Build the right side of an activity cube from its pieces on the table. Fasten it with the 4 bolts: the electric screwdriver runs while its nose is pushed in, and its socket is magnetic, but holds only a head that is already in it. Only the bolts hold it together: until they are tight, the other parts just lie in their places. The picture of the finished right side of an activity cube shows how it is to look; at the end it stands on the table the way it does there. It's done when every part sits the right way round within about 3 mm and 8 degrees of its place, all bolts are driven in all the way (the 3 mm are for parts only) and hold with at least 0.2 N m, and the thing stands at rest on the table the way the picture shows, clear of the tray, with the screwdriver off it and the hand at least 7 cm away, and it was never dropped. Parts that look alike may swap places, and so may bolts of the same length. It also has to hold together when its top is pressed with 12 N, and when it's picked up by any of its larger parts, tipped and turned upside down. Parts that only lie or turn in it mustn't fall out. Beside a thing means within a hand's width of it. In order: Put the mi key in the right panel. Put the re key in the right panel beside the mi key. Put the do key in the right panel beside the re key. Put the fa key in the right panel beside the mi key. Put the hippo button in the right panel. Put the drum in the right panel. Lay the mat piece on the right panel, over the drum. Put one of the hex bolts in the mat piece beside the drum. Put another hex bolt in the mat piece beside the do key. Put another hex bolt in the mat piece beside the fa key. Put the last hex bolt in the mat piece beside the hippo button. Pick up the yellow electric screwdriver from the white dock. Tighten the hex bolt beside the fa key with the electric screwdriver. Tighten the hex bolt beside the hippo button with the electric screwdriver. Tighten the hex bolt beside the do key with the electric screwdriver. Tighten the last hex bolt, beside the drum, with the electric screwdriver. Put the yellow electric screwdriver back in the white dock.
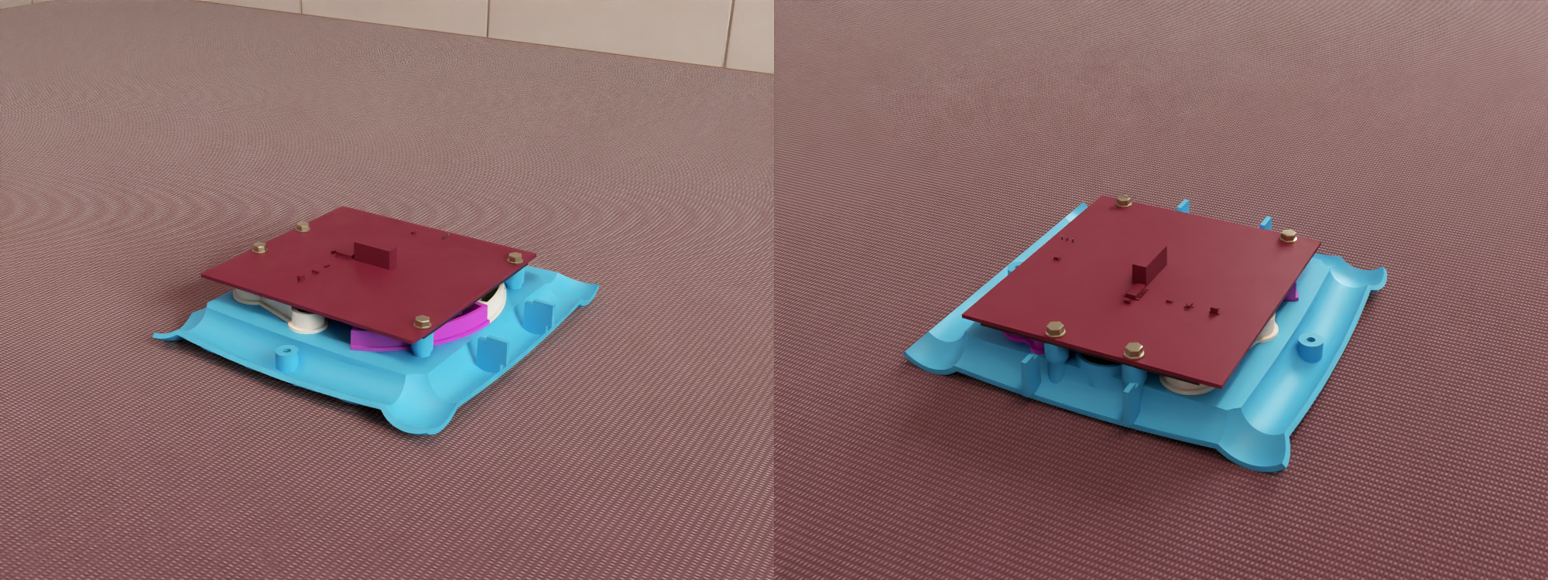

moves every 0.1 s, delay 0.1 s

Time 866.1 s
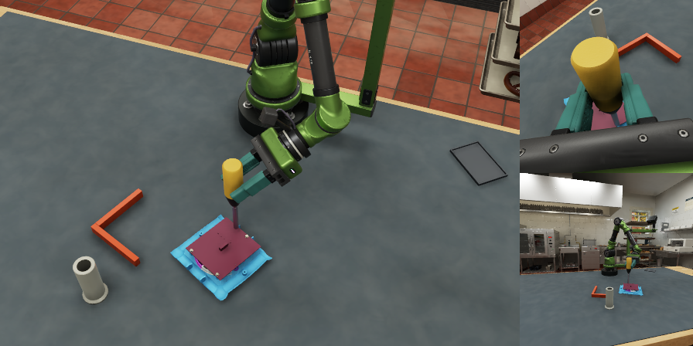C549 R487709421419546464459500591037e516620484

R500505500
hold
hold
R499505500
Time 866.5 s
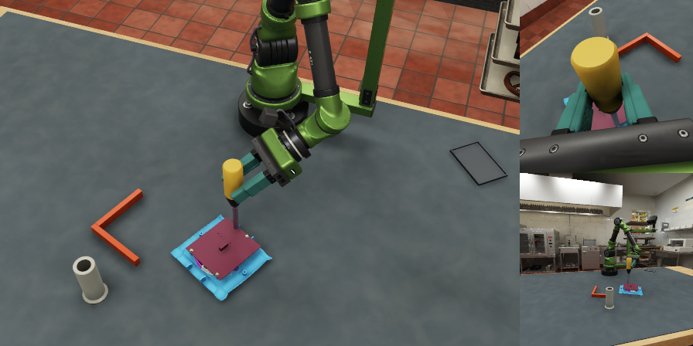C549 R487709421419546464459500591037e516620484

hold
R499506500
hold
hold
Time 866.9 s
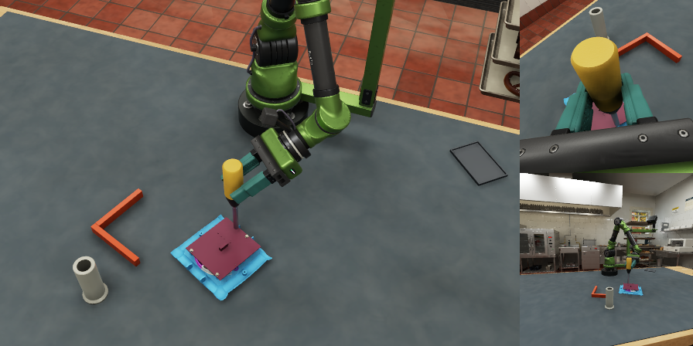C549 R487709421419546464459500591037e516620484

hold
hold
hold
hold
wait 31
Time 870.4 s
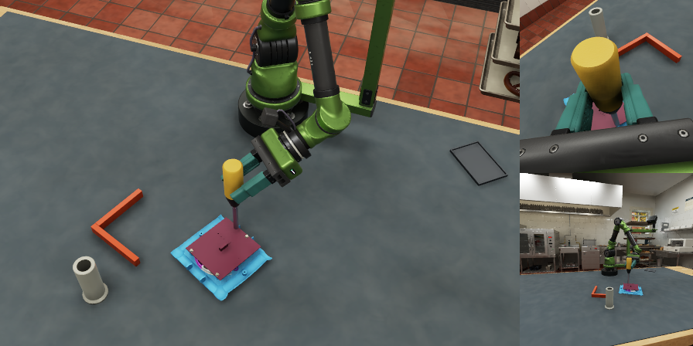C549 R487709421419546464459500591037e516620484

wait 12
R499505500
R500504500
R499502500
R497501499502500496500
R493500498503500493500
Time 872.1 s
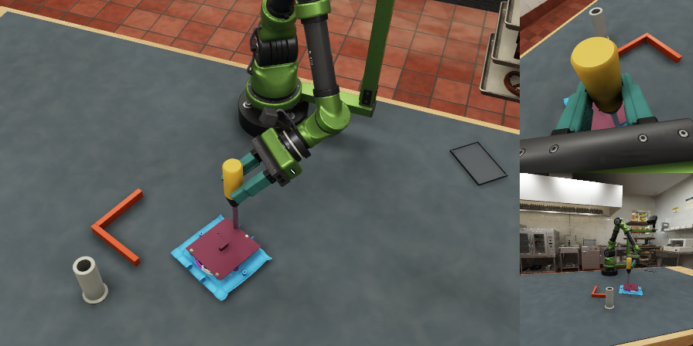C549 R487709420419546464459500591037e516620484

R489502496505500489500
R486504495507500486500
R485505494508500485500
R485507493509500485500
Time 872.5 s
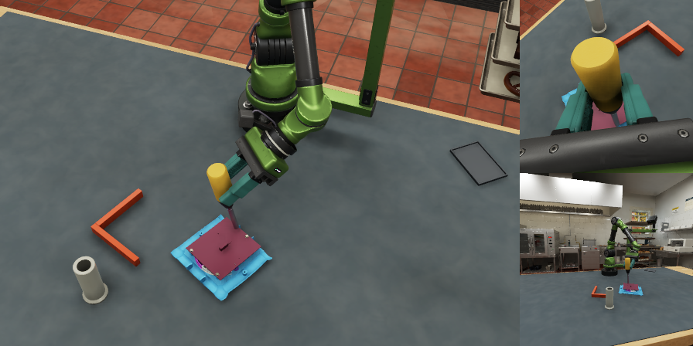C549 R481709418428562468459500591037e512618489

R485508493509500485500
R485508493507500486500
R489504494505499489500
R493499496504499493500
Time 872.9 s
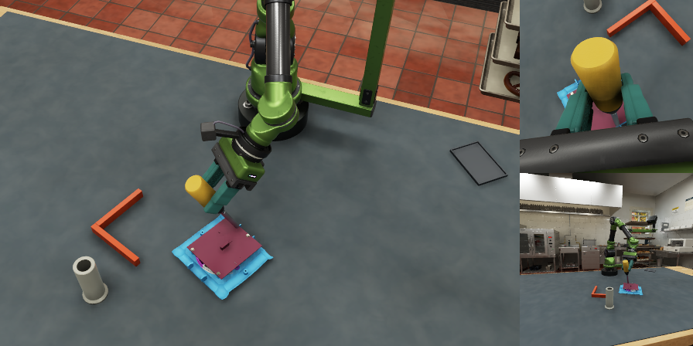C549 R475712415444580477459498591037e509618490

R497495498
R498493498500500499500
R495492496499500501500
R490491494498500502500
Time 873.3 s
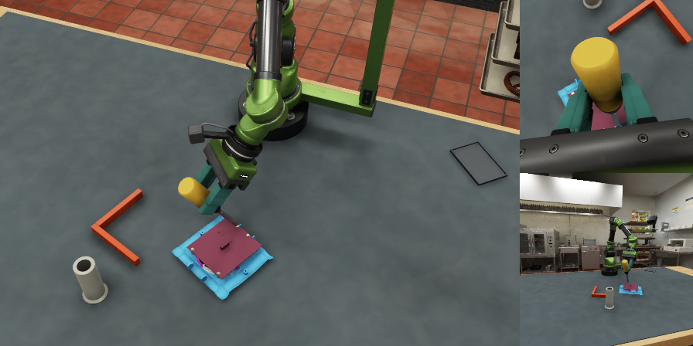C549 R474710414448583478458498591037e507618490

R482488491497500503500
R473483487496500505500
R466480482495499507500
R461477478494499509500
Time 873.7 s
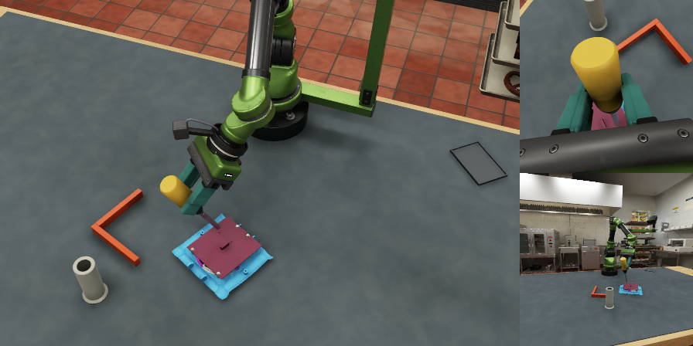C549 R465705409443578474458500591037e506618490

R459477477493500509500
R459479477494500510500
R458480477494500511500
R457481477494500511500
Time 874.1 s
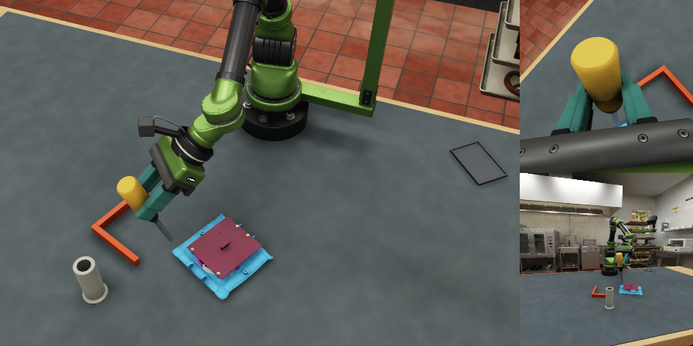C549 R447696400433567468458502591037e504619485

R456484478495500511500
R456486480496501511500
R461488484496501510500
R469490487496500509500
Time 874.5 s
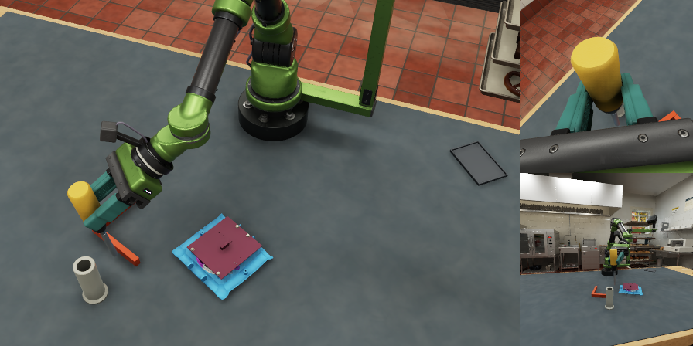C549 R428689391424554465459501591037e500623476

R479492491497500506500
R487495494499500504500
hold
R499499499
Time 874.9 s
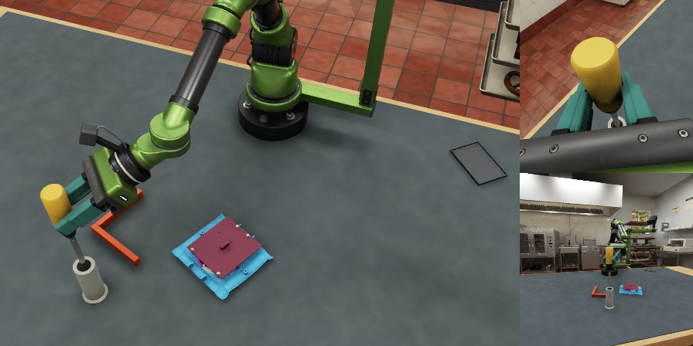C549 R420687387420547463458500591037e498626471

hold
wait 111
R501501500
R501504499499501501500
R501509499
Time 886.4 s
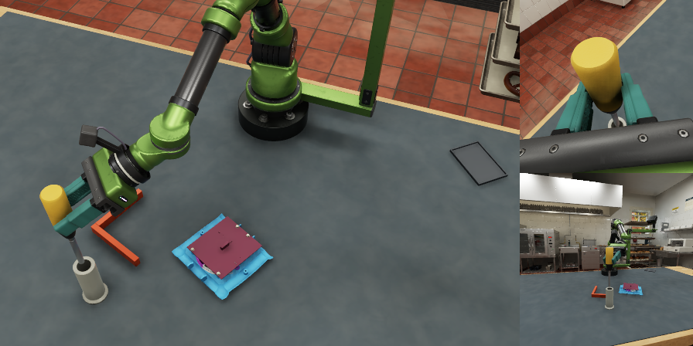C549 R420687387419546463458501591037e498626471

R502513500
R503518500
R503524500501500500500
R501528500
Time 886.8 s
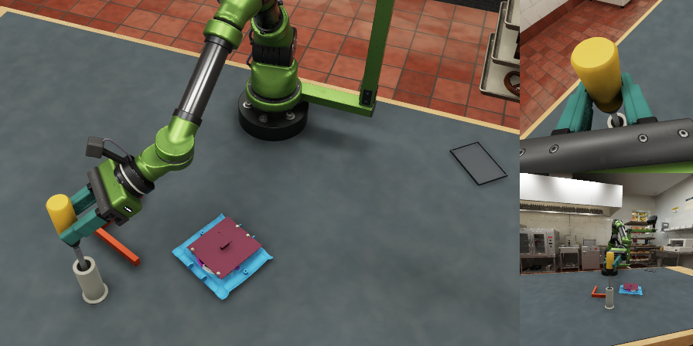C549 R421694387419546463459501591037e498628468

R499530500
R498528500
R499523501
R500516501
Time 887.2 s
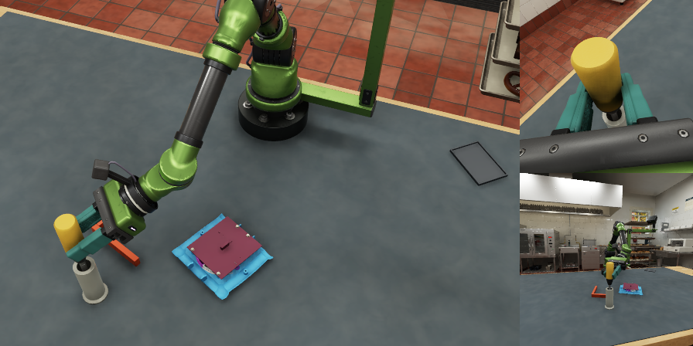C549 R420706387419546464459500591037e498633462

R501510500
R501504500
hold
hold
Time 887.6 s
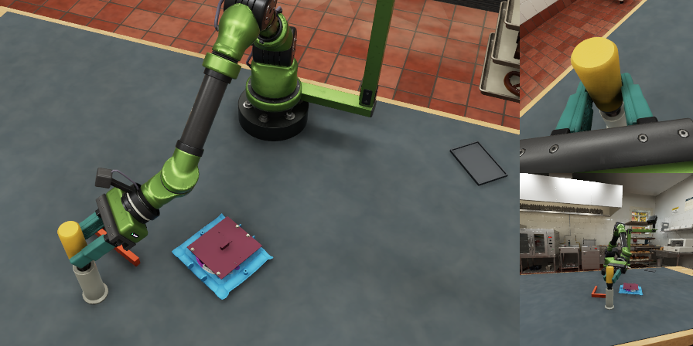C549 R421710387419546464459500591037e497635460

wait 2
R500500500
R499502500
R499503500
R500504500
R501504500
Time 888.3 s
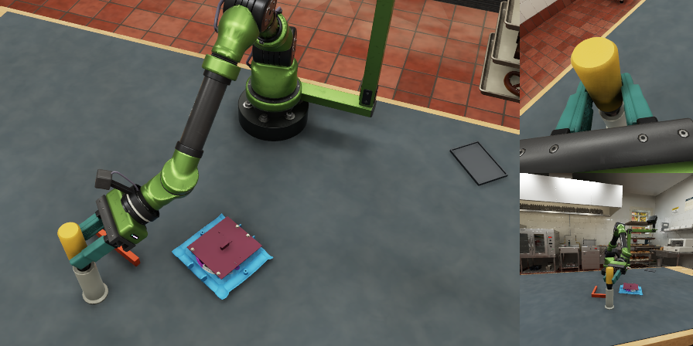C549 R420711387419546464459500591037e497635459

R501504500
R500504500
R500504500
R500499500
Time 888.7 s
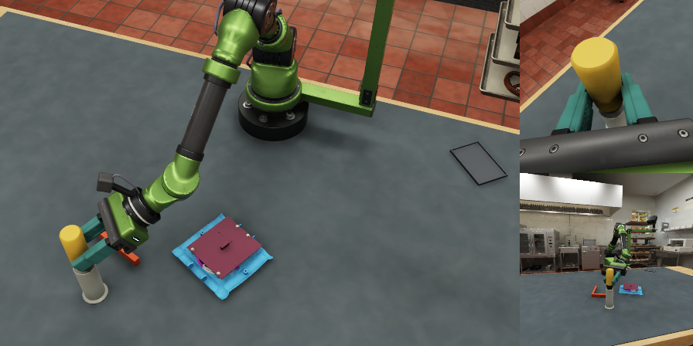C549 R421713387419546464459500591037e497636458

hold
hold
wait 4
R500500499499500500517
hold
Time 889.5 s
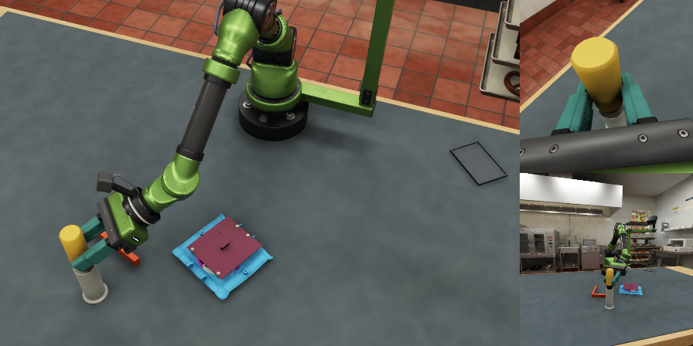C549 R421713387419546464459500591037e497636459

R500500499500499500500
hold
hold
hold
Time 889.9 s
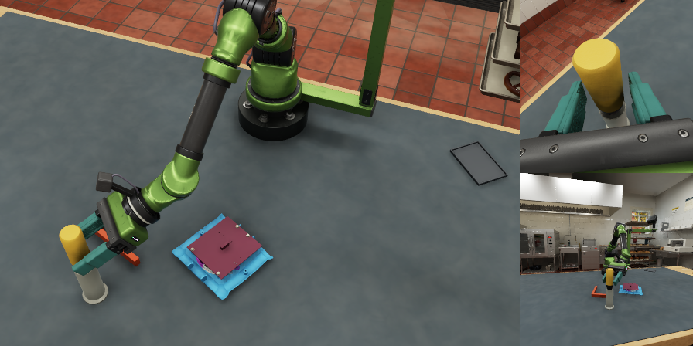C549 R420713387419546463459500591054e497636459

hold
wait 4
R501500501
R504499502
R507496503
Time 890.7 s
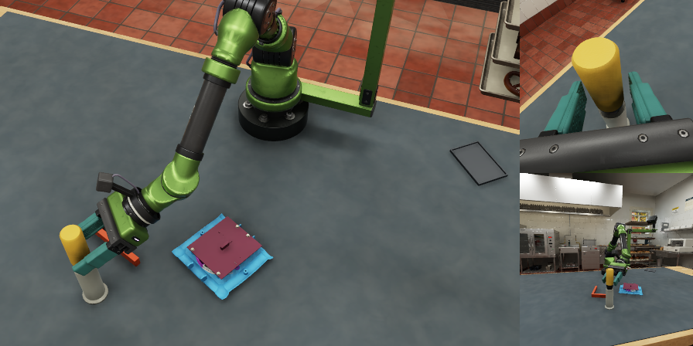C549 R421713387419546463459500591054e497636459

R512493505
R517490508
R523486510
R527485511
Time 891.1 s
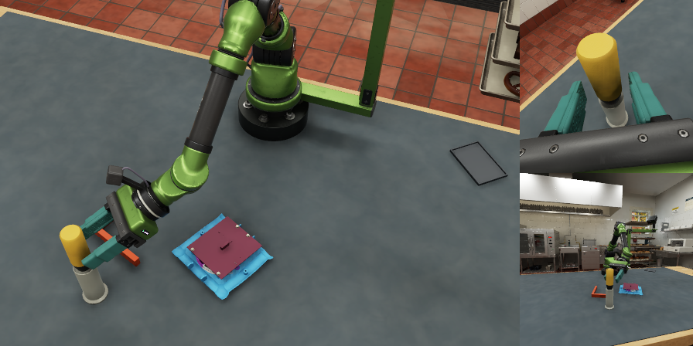C549 R426710389419546463458500591054e500632462

R526487510
R521489509
R514492506
R509495504
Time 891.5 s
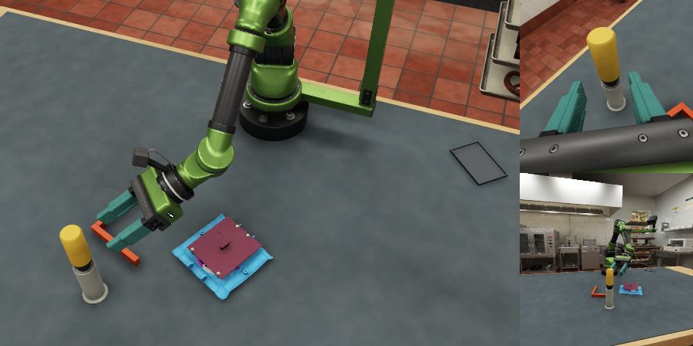C549 R436704394419546463458500591054e505627469

hold
hold
hold
hold
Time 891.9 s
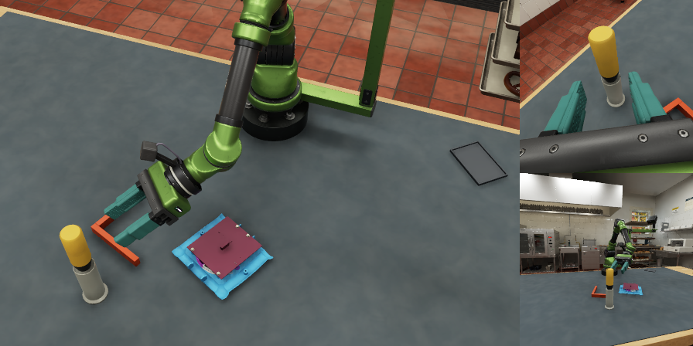C549 R439703395419546463458500591054e506626471

hold
hold
hold
hold
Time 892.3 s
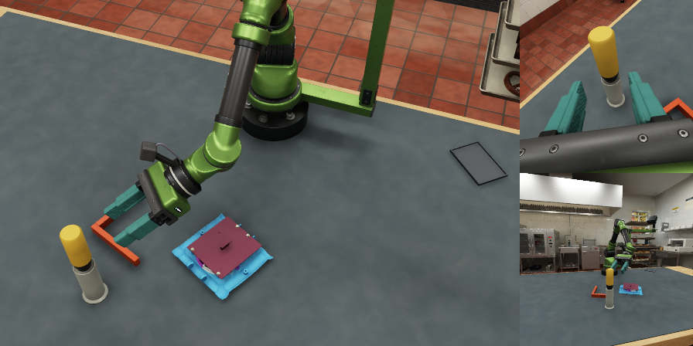C549 R438703395419546463459500591054e506626471

hold
hold
hold
hold
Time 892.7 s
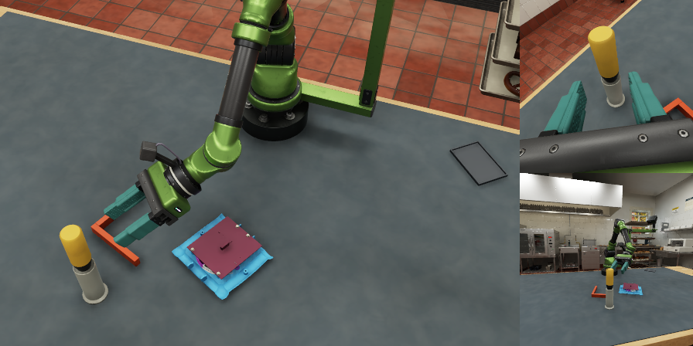C549 R438703395419546463459500591054e506626471

done
